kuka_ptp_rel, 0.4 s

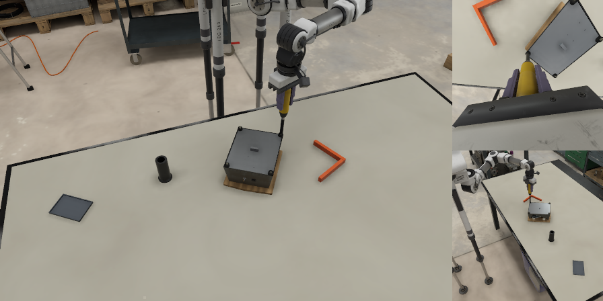R joints -41 102 85 106 77 92 94, 708 -109 230, 0 0 -100, 34 -94 0, 30. Torso joints 639. Base. Camera 1526 -526 954, -67 18 -72, 30 95 -4

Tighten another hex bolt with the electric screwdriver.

PTP_REL {A1 -3.07, A2 -1.48, A3 -1.33, A4 1.69, A5 0.24, A6 -2.08, A7 1.11}
GRIP(20.2)
